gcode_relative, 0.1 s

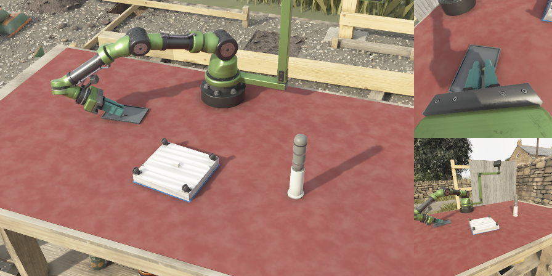R 258 -299 34, -40 75 -53, 88 47 0, 13. Camera 1655 613 1116, -74 -31 -60, -37 93 -2

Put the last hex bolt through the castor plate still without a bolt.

G91 G1 X-1.3 Y1.4 Z-3.7 A0.3 B0.5 C0.6 S13.3
